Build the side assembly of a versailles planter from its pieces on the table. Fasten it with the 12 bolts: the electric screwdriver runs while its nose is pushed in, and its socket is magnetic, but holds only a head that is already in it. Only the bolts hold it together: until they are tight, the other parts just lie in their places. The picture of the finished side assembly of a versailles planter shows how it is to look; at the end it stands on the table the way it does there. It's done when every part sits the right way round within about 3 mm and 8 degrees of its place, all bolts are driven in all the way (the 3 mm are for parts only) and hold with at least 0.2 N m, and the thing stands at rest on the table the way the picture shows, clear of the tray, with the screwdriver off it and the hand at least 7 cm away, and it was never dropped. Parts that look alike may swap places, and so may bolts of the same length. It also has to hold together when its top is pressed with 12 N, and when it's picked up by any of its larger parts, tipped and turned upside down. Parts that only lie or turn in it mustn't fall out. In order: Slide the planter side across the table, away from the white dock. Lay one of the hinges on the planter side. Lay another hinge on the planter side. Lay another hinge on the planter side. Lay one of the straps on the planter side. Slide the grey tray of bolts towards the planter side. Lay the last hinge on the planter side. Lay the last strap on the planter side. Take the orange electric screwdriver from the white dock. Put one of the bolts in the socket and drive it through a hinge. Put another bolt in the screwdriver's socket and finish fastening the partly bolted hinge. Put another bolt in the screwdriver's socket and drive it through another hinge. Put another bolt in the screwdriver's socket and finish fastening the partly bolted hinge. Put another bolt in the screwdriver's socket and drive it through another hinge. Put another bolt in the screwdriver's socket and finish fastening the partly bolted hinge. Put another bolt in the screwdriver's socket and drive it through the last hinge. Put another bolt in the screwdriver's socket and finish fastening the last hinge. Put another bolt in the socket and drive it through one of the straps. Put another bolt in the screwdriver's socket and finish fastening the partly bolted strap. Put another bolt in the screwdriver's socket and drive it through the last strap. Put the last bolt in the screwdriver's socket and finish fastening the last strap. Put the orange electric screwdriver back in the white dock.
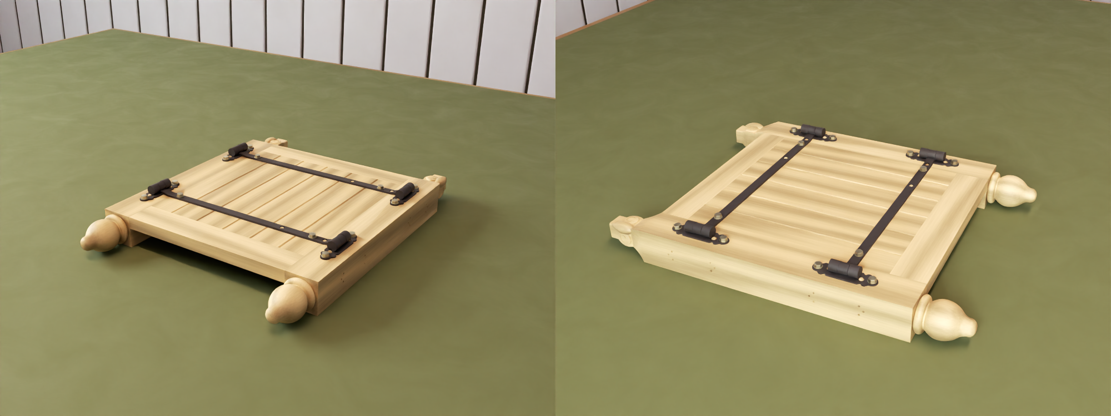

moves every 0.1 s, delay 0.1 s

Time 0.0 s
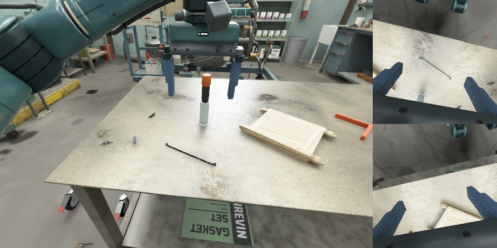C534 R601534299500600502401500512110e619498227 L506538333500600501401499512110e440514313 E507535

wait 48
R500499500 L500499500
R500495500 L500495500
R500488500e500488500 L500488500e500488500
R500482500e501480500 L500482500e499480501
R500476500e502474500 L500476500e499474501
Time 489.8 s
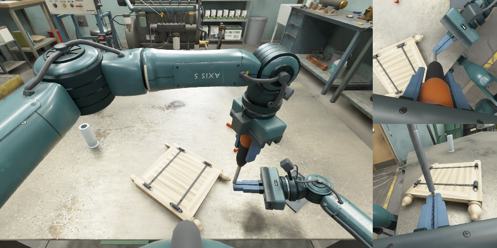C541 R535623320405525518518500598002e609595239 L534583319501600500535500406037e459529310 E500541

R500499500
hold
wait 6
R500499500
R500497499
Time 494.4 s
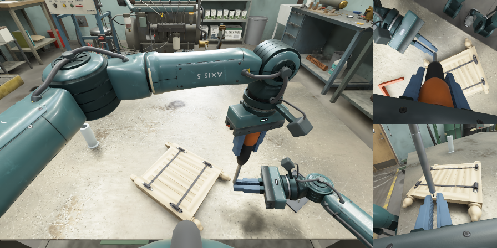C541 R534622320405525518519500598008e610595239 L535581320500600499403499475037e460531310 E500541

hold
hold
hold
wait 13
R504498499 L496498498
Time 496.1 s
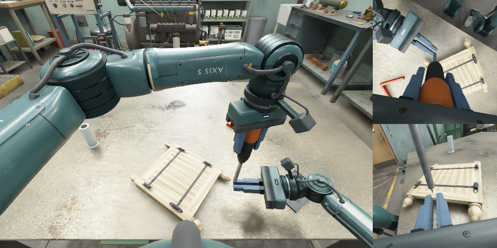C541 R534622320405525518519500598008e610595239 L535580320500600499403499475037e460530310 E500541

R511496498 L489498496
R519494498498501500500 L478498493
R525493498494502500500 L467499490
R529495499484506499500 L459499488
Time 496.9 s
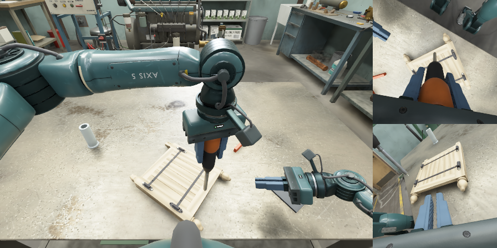C541 R553620320409536523537542583008e620583236 L509580313500600500403500475037e436531312 E500541

R525507511456526500500 L469517489
R526507511457529501500 L477523492
R526507511459531502500 L484527495
R526507510460532503500 L488526497
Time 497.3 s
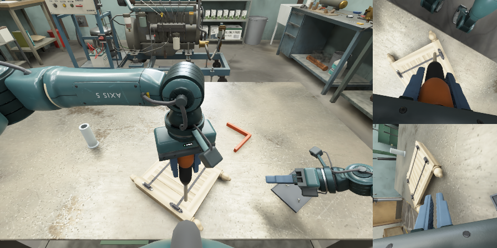C541 R564623324419551529558578522008e626570239 L497588308500600499403500475037e422535311 E500541

R526507510462534504500 L492520498
R527507510463536505500 L495512498
R527507509465538505500 L498505499
R527507509467539506500
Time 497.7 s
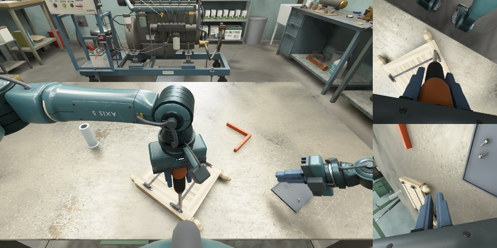C541 R575626328432564535544574450008e629561242 L494596308500600499403499475037e419540310 E500541

R526507510469541507500
R526507510471542507500
R527506510473543507500
R527505509475545508500
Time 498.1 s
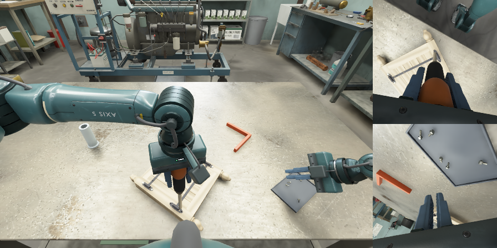C541 R585628332448575540494544410008e630556243 L494596308500600499403499475037e418541310 E500541

R527505509477546509500
R526506509480545509500
R525506509483544509500
R520510507487536507500
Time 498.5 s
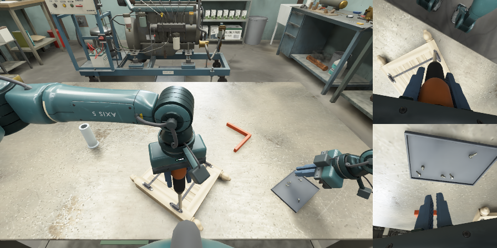C541 R596630336466583544434512426008e630555245 L494596308500600499403499475037e418541310 E500541

R514517505492524504500
R508520502496513502500
R503519500499506501500
R501513500
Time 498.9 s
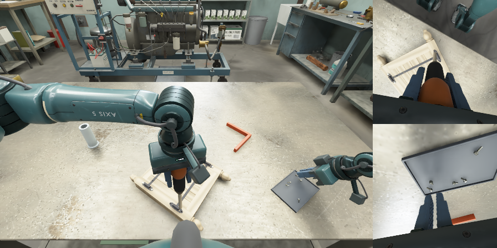C541 R602637338475586545413500450008e629559247 L494596308500600499403499475037e418540310 E500541

hold
R500501500500500500500
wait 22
R500500500500501500500 L500500500
R500502501500505500500 L501503498
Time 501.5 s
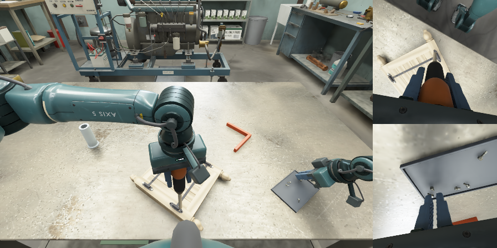C541 R602640338475586545413500451008e629560247 L494596308500600499403499475037e418541310 E500541

R500505501500509500500 L502505497
R500507501500508500500 L502506497
R501506501500504500503 L501505499
R501504500500502500503 L501502499
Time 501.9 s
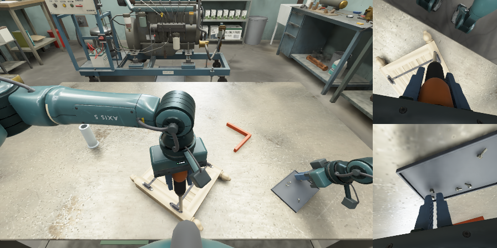C541 R602641339479586547409500459008e628561247 L494598307499600499403499475037e419542310 E500541

R500502499500501500497 L501500499
R500501498
R501501498 L500499501
hold
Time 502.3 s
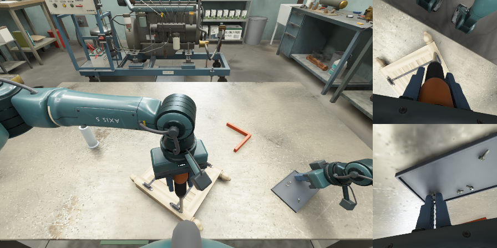C541 R602643339480586548408500461005e628562247 L495599307499600499403499475037e419542310 E500541

R501501499499500500495 L499499500
hold
L499500499
L500500499
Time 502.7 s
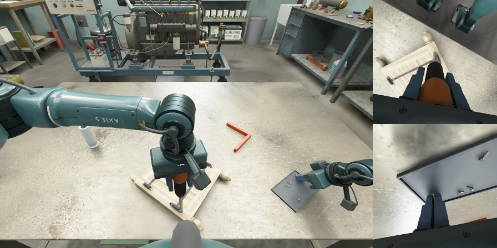C541 R602643338480586547408500461002e628562247 L495599307500600499403499475037e419542310 E500541

hold
L501500500
hold
hold
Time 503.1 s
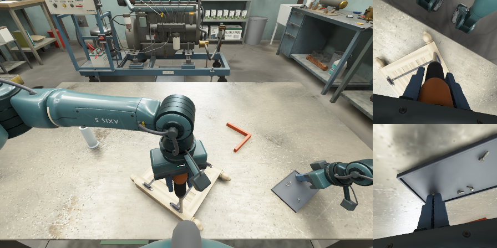C541 R602643338480586547408500461002e628562247 L495600307500600499403499475037e419542310 E500541

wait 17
R500499500 L500500500
R500492500 L500503500
R499482500501499500500 L500505500
R498471500501497499500 L499506500
